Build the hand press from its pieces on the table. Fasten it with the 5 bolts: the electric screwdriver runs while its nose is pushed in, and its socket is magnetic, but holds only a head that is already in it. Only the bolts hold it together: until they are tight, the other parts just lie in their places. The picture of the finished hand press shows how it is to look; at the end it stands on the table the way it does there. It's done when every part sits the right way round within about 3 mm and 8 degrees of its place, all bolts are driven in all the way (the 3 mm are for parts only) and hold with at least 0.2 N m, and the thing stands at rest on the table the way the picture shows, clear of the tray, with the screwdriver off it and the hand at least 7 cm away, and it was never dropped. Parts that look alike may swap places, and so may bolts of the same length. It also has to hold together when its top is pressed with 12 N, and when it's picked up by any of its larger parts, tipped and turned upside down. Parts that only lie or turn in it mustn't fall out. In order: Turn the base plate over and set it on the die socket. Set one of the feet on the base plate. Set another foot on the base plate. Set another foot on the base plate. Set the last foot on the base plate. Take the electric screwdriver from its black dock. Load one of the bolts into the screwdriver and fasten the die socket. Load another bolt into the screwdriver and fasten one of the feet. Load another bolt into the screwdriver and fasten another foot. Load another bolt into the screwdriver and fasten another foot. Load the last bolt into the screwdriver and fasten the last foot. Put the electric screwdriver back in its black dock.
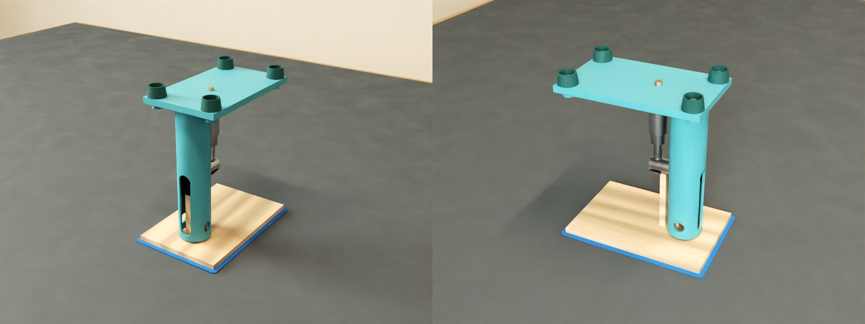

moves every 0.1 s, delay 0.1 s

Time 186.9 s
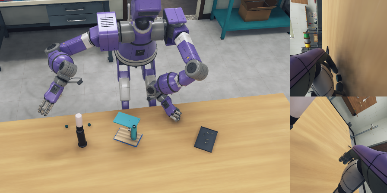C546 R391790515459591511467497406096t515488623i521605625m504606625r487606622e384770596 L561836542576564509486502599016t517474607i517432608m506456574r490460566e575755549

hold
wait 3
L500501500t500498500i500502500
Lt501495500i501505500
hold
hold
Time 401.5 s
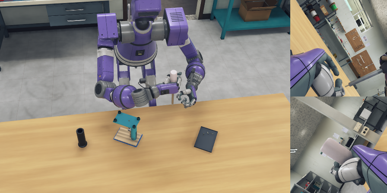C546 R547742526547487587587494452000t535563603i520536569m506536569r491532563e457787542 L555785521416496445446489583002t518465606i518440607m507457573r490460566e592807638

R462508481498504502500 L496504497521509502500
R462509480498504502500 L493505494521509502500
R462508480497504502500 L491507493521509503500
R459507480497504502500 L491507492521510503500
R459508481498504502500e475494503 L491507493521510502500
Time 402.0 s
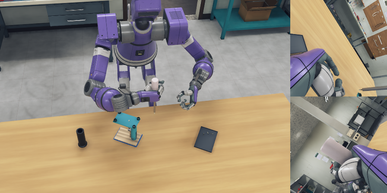C546 R526746515555491583583496445000t535563603i520536569m506536569r491532563e442787544 L552788520408510461461456581003t517465606i518440607m507456574r490460566e603800627

R460509482498504502500i502510488m499510488r500509491 L491507493521510502500
R466511483498503502500 L490507493521509502500
R474512486498502502500 L490508492521509502500
R484511492498502502500 L491508492521510502500
R492509496 L491507493521510502500
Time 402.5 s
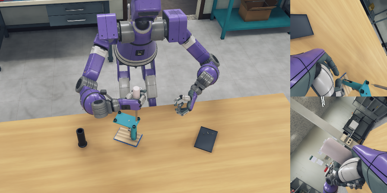C546 R507752506560495579579497439000t535563603i520537570m505536569r491532563e432785546 L547792517403516483477425562003t517465606i518440607m507456574r490460566e608794608

Rm500510488 L491506494519509502500
R500501500r499509491 L491506494517508502500
L493505496512506501500
Ri501510487 L496503498508503500500
L498502499504501500500
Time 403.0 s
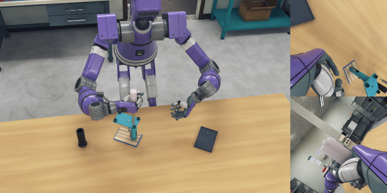C546 R505754504561496579579497439000t535563603i520537570m505536569r491532563e431785546 L542796514401514504488408537003t517465606i518440607m507456574r490460566e604791592

hold
Rm501510488 L500500500
hold
hold
hold
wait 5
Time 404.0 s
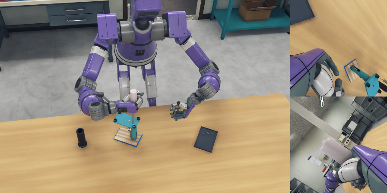C546 R505754504561496579579497439000t535563603i520537570m506536569r491532563e431785546 L542796514401514505489407534003t517465606i518440607m507456574r490460566e604791590

Rm500510488
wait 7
Rm499510488
hold
hold
hold
hold
hold
Rm500510488
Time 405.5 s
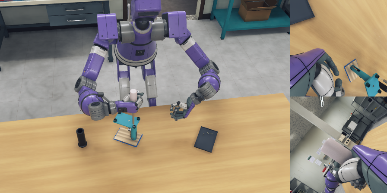C546 R505754504561496579579497439000t535563603i520537570m505536569r491532563e431785546 L542796514401514505489407534003t517465606i518440607m507456574r490460566e604791590

hold
hold
Rm501510488
hold
hold
hold
Ri502509487
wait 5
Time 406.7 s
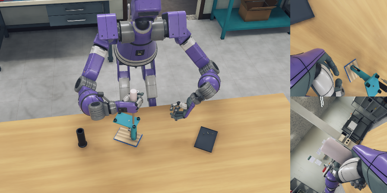C546 R505754504561496579579497439000t535563603i520537569m506536569r491532563e431785546 L542796514401514505489407534003t517465606i518440607m507456574r490460566e604791590

hold
Rm500510488
hold
hold
hold
hold
Rm499510488
Ri501509486
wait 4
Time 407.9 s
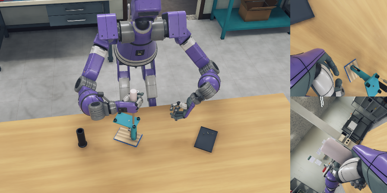C546 R505754504561496579579497439000t535563603i520536569m505536569r491532563e431785546 L542796514401514505489407534003t517465606i518440607m507456574r490460566e604791590

Ri501510487m500510488
hold
hold
hold
Rm501510488
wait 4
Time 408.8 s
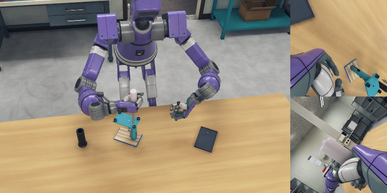C546 R505754504561496579579497439000t535563603i520536569m506536569r491532563e431785546 L542796514401514505489407534003t517465606i518440607m507456574r490460566e604791590

hold
hold
hold
Ri502510487
hold
hold
Rm500510488
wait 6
Rm499510488
hold
hold
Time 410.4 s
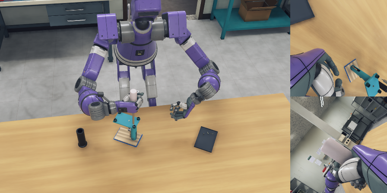C546 R505754504561496579579497439000t535563603i520536569m505536569r491532563e431785546 L542796514401514505489407534003t517465606i518440607m507456574r490460566e604791590

Ri501510487
hold
Rm500510488
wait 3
R500500500m501510488
R501501500
R503503500
R503505501
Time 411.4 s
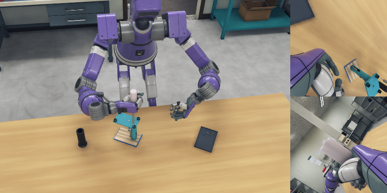C546 R505755504561496579579497439000t535563603i520536569m506536569r491532563e431785546 L542796514401514505489407534003t517465606i518440607m507456574r490460566e604791590

R502506500
R500505500
hold
hold
R500499500
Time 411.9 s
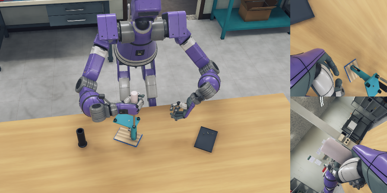C546 R506757504561496579579497439000t535563603i520536569m506536569r491532563e432786547 L542796514401514505489407534003t517465606i518440607m507456574r490460566e604791590

hold
Rm500510488
hold
hold
hold
Ri502510488
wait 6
Rm499510488
hold
Ri501510487
hold
hold
Rm500510488
hold
hold
hold
R500501501m501510488
R500503502
hold
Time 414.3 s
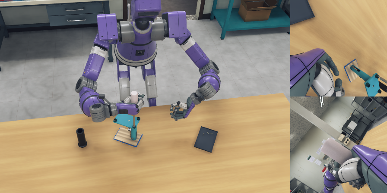C546 R506758505561496579579497439000t535563603i520537570m506536569r491532563e432786547 L542796514401514505489407534003t517465606i518440607m507456574r490460566e604791590

hold
R500500500
hold
R500501500
R500501500
R500501500
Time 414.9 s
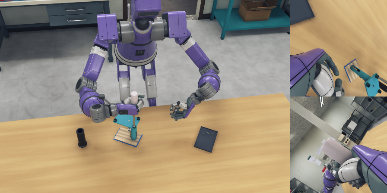C546 R506759505561496579579497439000t535563603i520537570m506536569r491532563e432787547 L542796514401514505489407534003t517465606i518440607m507456574r490460566e604791590

R500501501
hold
R500500500m500510488
hold
hold
hold
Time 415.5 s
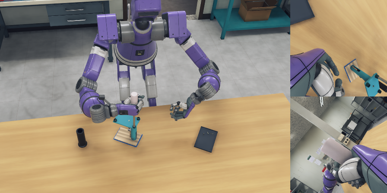C546 R506759505561496579579497439000t535563603i520537569m506536569r491532563e432787547 L542796514401514505489407534003t517465606i518440607m507456574r490460566e604791590

Ri502509487
hold
hold
hold
hold
Rm499510488
hold
hold
hold
hold
Rm500510488
hold
hold
hold
hold
Rm501510488
hold
hold
Ri501510487
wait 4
Rm500510488
hold
R500501501
R500502501
R500502501
R501503501
R501504501
R501504501m499510488
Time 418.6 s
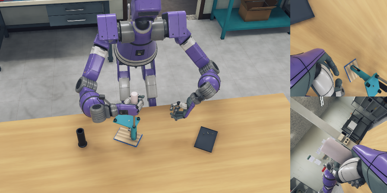C546 R506760505561497579579496439000t535563603i520537569m506536569r491532563e432787548 L542796514401514505489407534003t517465606i518440607m507456574r490460566e604791590

R501504500
hold
R499503499
R499503499
hold
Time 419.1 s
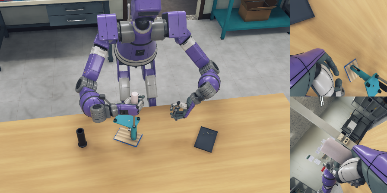C546 R506760506561498579579497439000t535563603i520537569m505536569r491532563e432787548 L542796514401514505489407534003t517465606i518440607m507456574r490460566e604791590

R501503499
Ri501509486m500510488
R501503498
hold
R501504499
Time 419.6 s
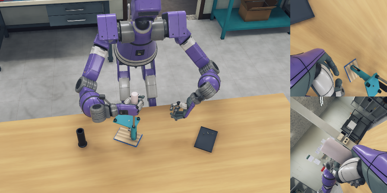C546 R506760505562498579579497438000t535563603i520536569m505536569r491532563e432787548 L542796514401514505489407534003t517465606i518440607m507456574r490460566e604791590

R500504500
hold
R500504501
hold
Rm501510488
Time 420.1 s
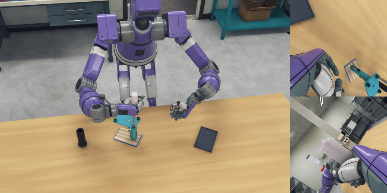C546 R506761505562498579579497438000t535563603i520536569m505536569r491532563e431787548 L542796514401514505489407534003t517465606i518440607m507456574r490460566e604791590

R501503499
R502503499
hold
hold
R501504500i502510487m500510488
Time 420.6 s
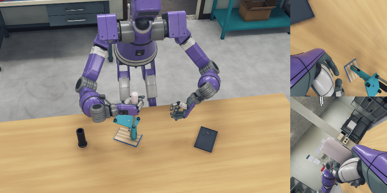C546 R507761506562498579579497438000t535563603i520536569m506536569r491532563e432787548 L542796514401514505489407534003t517465606i518440607m507456574r490460566e604791590

hold
hold
hold
R500504499m499510488
Ri501510487
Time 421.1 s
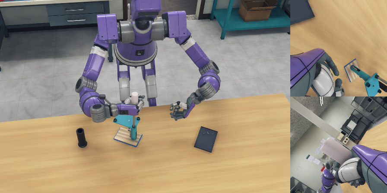C546 R507761506562498579579497438000t535563603i520536569m506536569r491532563e431788548 L542796514401514505489407534003t517465606i518440607m507456574r490460566e604791590

hold
hold
Rr499510492
hold
hold
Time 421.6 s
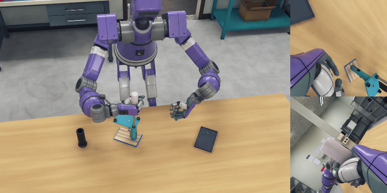C546 R507761506562498579579497438000t535563603i520536569m505536569r491532563e431788548 L542796514401514505489407534003t517465606i518440607m507456574r490460566e604791590

R500505499
hold
R500500499500500500500
hold
R501502499501500499500
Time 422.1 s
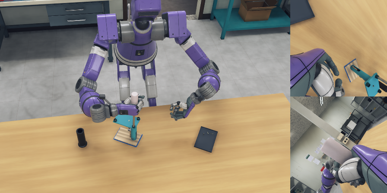C546 R506760506562499579579497438000t535563603i520536569m505536569r491532563e431787548 L542796514401514505489407534003t517465606i518440607m507456574r490460566e604791590

hold
Rm500510488
hold
hold
hold
Rr499509491
hold
hold
hold
hold
Rm501510488
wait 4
Rm500510488
hold
hold
hold
